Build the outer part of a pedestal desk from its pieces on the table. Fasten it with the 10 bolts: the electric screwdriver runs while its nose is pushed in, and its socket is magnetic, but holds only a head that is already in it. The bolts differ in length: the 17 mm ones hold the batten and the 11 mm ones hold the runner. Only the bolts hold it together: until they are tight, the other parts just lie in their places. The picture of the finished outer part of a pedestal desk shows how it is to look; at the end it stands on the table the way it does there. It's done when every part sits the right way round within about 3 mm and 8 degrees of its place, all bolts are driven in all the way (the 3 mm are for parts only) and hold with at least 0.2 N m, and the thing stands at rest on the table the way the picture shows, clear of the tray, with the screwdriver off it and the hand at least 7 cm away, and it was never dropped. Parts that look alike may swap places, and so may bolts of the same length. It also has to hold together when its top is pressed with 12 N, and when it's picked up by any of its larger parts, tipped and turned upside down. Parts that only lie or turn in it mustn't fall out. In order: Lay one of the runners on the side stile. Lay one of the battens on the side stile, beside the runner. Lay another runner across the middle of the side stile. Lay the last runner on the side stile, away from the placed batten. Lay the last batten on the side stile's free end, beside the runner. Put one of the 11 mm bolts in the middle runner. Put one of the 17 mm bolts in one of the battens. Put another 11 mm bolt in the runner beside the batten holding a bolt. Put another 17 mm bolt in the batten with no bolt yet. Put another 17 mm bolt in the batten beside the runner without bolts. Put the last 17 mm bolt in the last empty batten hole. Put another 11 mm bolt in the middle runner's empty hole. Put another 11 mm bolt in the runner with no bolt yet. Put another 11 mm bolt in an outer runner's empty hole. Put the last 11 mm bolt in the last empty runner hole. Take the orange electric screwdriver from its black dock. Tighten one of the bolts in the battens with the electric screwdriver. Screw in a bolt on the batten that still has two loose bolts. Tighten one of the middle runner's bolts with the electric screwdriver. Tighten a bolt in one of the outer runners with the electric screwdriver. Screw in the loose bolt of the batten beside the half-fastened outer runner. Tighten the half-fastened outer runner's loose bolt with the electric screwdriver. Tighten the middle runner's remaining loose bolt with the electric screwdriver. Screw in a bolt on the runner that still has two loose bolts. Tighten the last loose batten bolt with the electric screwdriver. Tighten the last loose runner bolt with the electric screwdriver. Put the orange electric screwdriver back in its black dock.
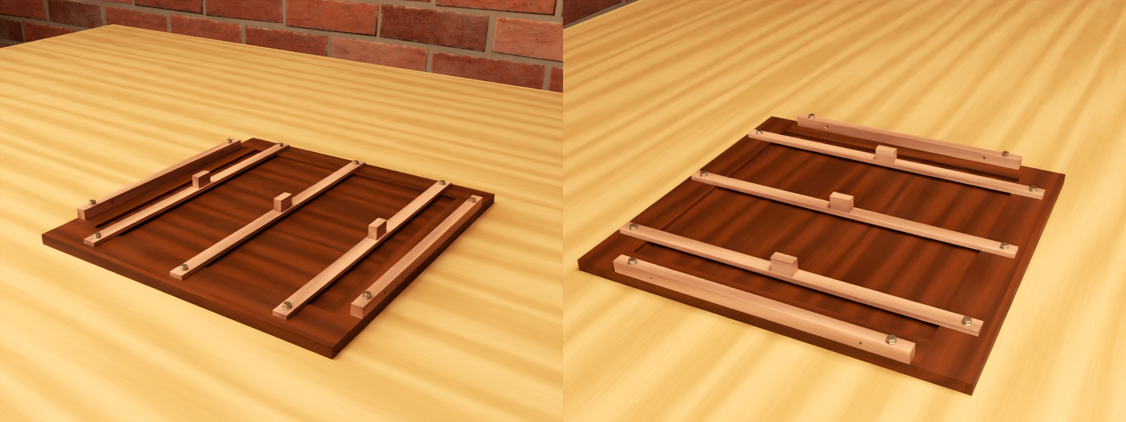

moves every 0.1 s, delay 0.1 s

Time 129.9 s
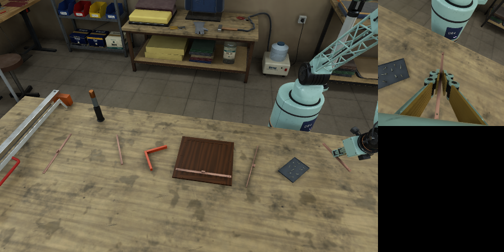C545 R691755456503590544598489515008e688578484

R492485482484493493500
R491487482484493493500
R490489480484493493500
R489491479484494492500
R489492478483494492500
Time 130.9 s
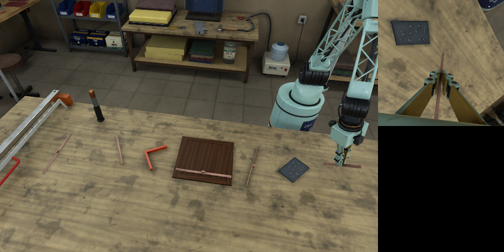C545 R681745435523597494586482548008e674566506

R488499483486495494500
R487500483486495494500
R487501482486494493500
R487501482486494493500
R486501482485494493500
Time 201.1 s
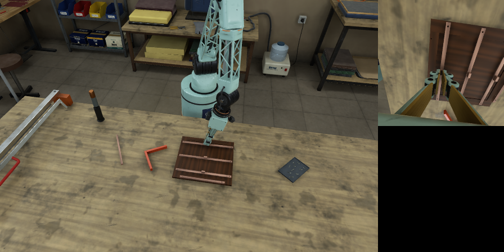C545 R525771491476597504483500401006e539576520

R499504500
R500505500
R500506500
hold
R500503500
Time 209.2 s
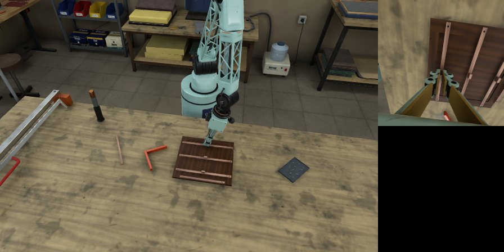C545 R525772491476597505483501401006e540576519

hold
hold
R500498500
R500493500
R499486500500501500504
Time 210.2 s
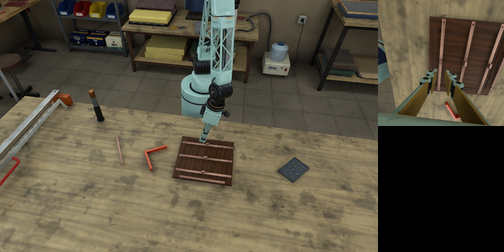C545 R515759490483598505475501403026e527567533

R462490498498509492500
R463494498497510493500
R463495498497510494500
R463496498497509494500
R462497498497509494500
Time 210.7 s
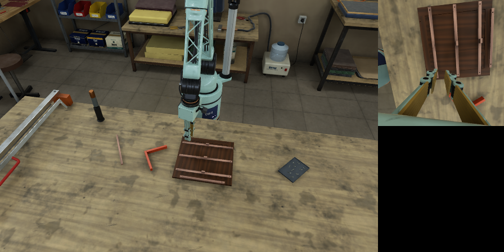C545 R495755489500600501458501409026e508565540

R461497499496509494500
R460497499496509494500
R459499499495509494500
R458501497495510494500
R456501498495511494500
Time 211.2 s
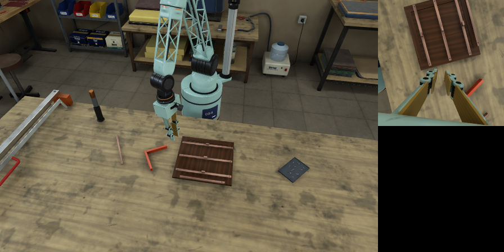C545 R473754488514599492443501418026e489567544

R455501498495511494500
R454502498494511494500
R452501497493511494500
R450501497492511495500
R450501498492512495500
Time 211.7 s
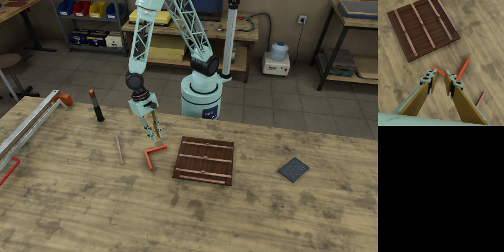C545 R447754487524594477428501431026e467572548

R450503499491513494500
R449505499490513494500
R449507499490513495500
R450508499490513496500
R451510499489514496500
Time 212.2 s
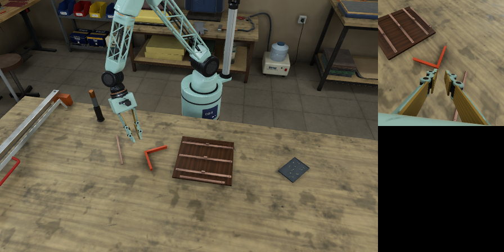C545 R420757487527586456414501449026e444581554

R451513499488514496500
R455519500489513496500
R463526499491511498500
R474529498494508499500
R487526499
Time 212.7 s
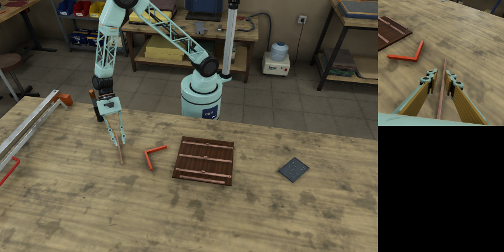C545 R399767486524576439406501465026e425593558

R496520500498502501500
R501512500499502502500
R501508500
R501503500
hold
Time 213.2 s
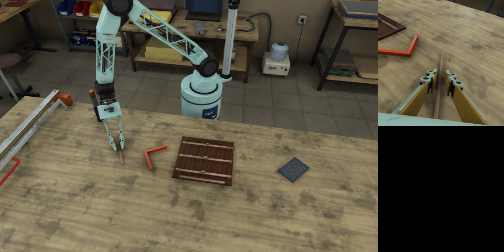C545 R397775486521574436405500468026e416601557

hold
hold
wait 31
R500500500500500500474
hold
hold
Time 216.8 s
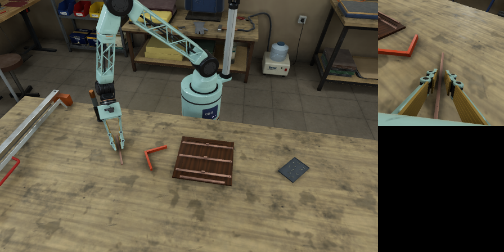C545 R397775486521574436405500468024e416601557

hold
hold
hold
hold
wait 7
R500497500
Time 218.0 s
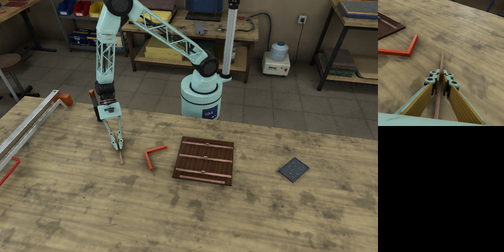C545 R397775486521574436405500468008e416601557

R500492500
R501484500503500501500
R501475497507500502500
R502471495512500503500
R503473493516500505500
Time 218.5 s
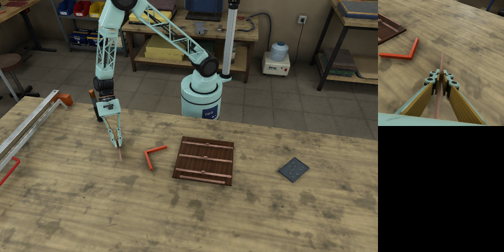C545 R398765486519580443405500469008e428591557

R502477492517501506500
R501480491517501506500
R501483490516501505500
R502485489515501505500
R502487489514501505500
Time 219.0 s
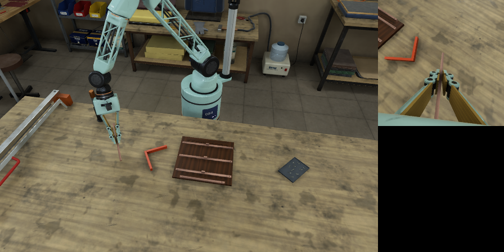C545 R399755481511594468404501471008e447581550

R503488487514501505500
R504488485516501505500
R505489482517500505500
R504490480518500506500
R505491478519501506500
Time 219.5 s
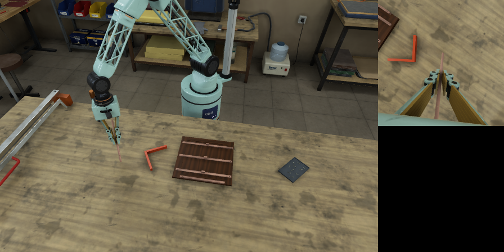C545 R402748473503600495404501472008e458581538

R506493477519501507500
R506495477519501507500
R506497476519501506500
R506498476519501506500
R506500475519501506500
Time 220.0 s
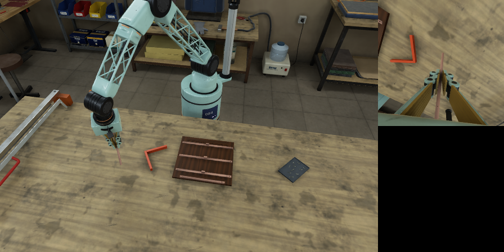C545 R405745461493596528403501474008e463593515

R506502475520501506500
R507503475520501506500
R507504477520501506500
R506504478520500505500
R504505479519500505500
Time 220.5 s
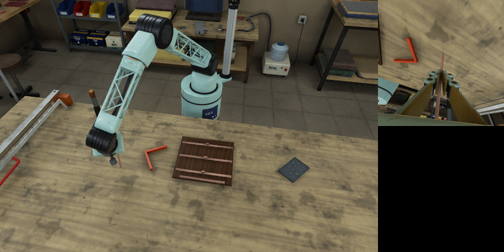C545 R408745448487580558403501476008e465617489

R504507482517501505500
R505510486513500504500
R504511491508500502500
R502510496
R500508499
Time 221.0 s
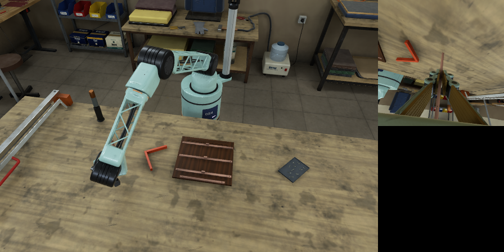C545 R410749442484567572403500478008e466635476

hold
hold
hold
hold
hold
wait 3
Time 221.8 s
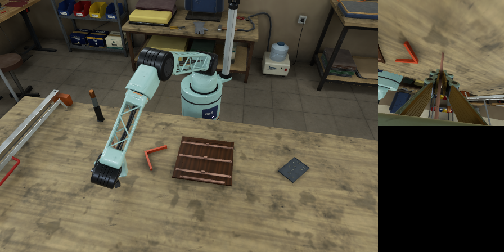C545 R410751442484567572403500478008e466637475

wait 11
R500501500501500501500
hold
R500502500500500501500
R501503501
R501503500
hold
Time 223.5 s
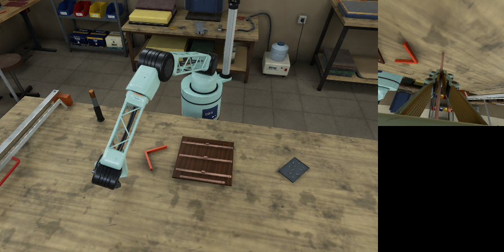C545 R410752442483567572403499478008e466637474

hold
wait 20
R500501500500500500526
hold
hold
hold
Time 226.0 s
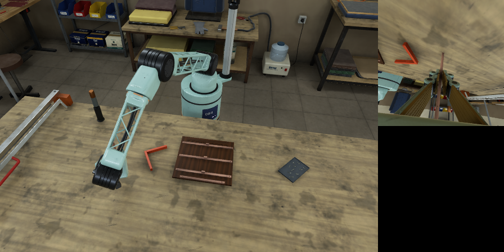C545 R410752442483567572403499478024e466637474

hold
hold
R500499501500498500500
R500499501500496500500
R502499501500493500500
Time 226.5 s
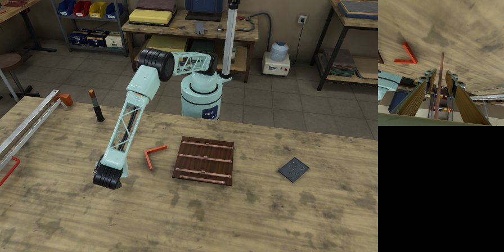C545 R410752442481567572403499475034e467636475

R503500501500488500500
R504499501500484500500
R504499501500482501500
R504499501499482500500
R504499501499481500500
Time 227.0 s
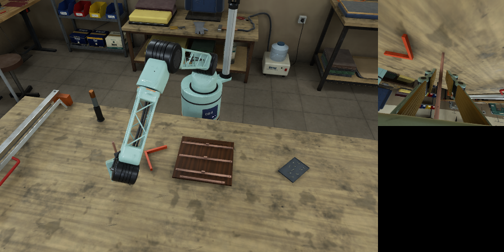C545 R412752443464566566412500452034e475629476

R503499502499481500500
R503500502499481500500
R503499502499482500500
R504499502499482499500
R503499502500482499500
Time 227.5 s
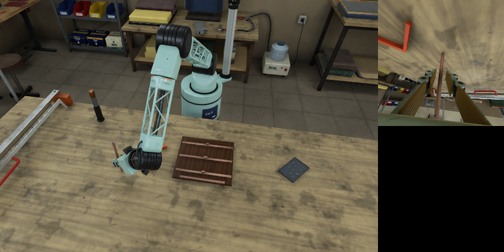C545 R413752444444566549434499425034e485615482

R502499504500482500500
R503500503499482499500
R503499504499482499500
R502499504499482499500
R502500504500482499500
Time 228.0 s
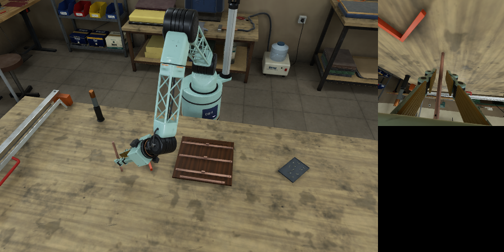C545 R415752446429566525466499406034e493601492

R501499504500482499500
R500501504500482499500
R500500504500482499500
R501500504500482499500
R500499504500482499500
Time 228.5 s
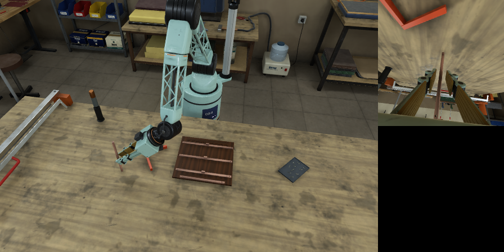C545 R415752448425566500499500400034e494592501

R500500504500483499500
R500500503500487499500
R501500502500491499500
R500501501500495499500
R500500501
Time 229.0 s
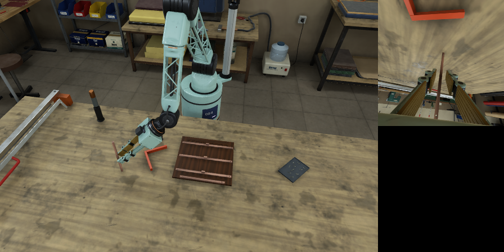C545 R415752449427566484521500402034e492588507

hold
R500499500500500500500
hold
R500500500
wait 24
R500500500500500500466
hold
hold
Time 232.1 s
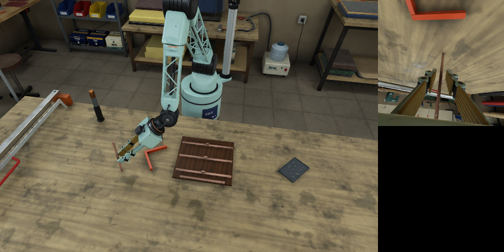C545 R415752449427567484521500402034e491588508

hold
hold
hold
hold
hold
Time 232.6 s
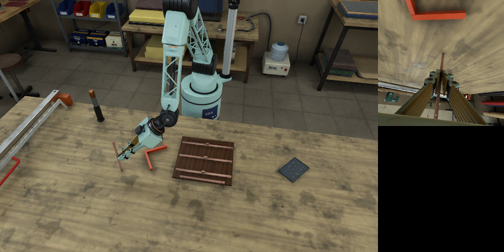C545 R415752449427567484521500402008e491588508

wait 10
R500495500
R501489500
R504477502502498500500
R507468505505496500500
R514466510508492500500
R521472512512489500500
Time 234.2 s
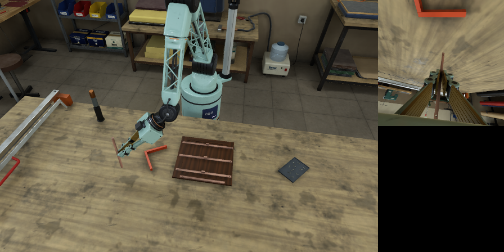C545 R417741451428567483526505404008e496578519

R524479514514488501500
R524486513514488500500
R524492513514488500500
R525493514514487500500
R526495514514487500500
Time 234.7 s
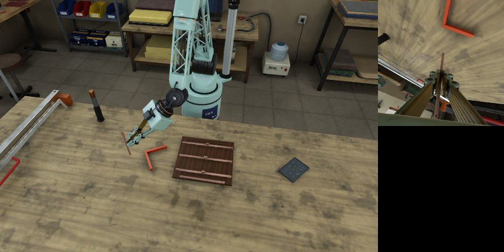C545 R430732458431570483548527417008e505570531

R527496514514487499500
R528498515515488499500
R529499517515488500500
R529500516514488500500
R529500515514487499500
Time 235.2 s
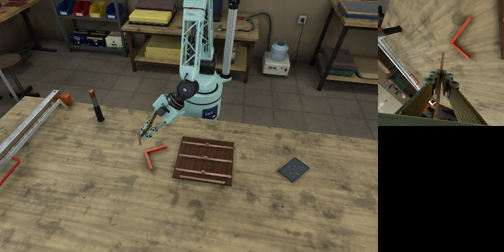C545 R445730466434573484565546440008e512565538

R529500514515487499500
R529501514515488499500
R529502514515488499500
R529502516515487500500
R529503515514487500500
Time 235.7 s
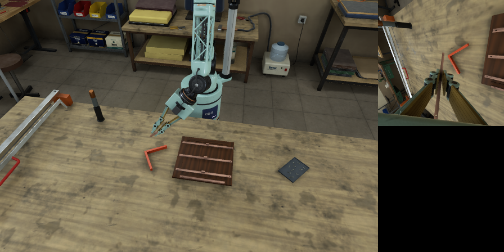C545 R461730474437577488576558472008e520563543

R528504514514488499500
R528505514515488499500
R529505514515488499500
R529505513515487499500
R529505512515487499500
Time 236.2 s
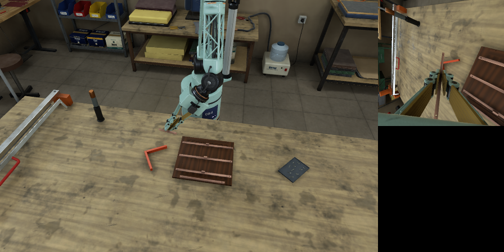C545 R477732481438578492578562506008e527562545

R528506512514488499500
R528507512514488499500
R528507512515487499500
R528507512515488499500
R528508512515488500500
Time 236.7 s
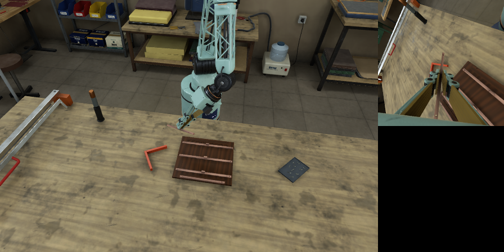C545 R492734488439579497572557540008e535563544

R528509512515488499500
R527509512515488499500
R527510511515487499500
R527512510514487499500
R526513510514488499500
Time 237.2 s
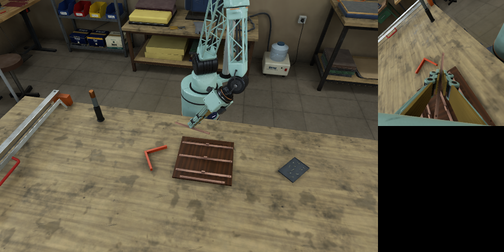C545 R507739494438579502557543570008e546566539

R524514509515488499500
R523515508515488499500
R522518508514488499500
R521520508514487499500
R519524506514487500500
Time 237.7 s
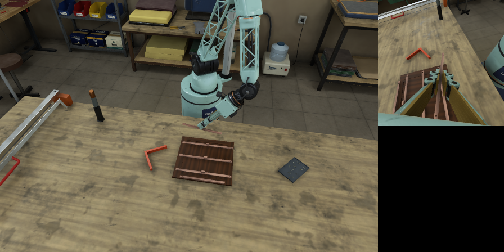C545 R520747499436577507538523590008e558573531

R517528505514488499500
R514535504513489499500
R511540503510491499500
R508536501506494499500
R504527501503497498500
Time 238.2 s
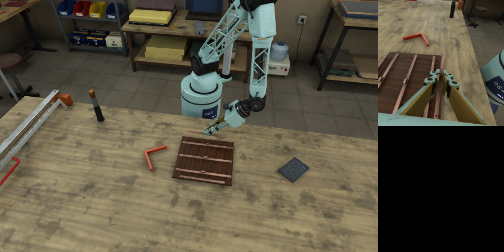C545 R528765501433573511518502598008e573589513

R501517501
R500511501
hold
hold
hold
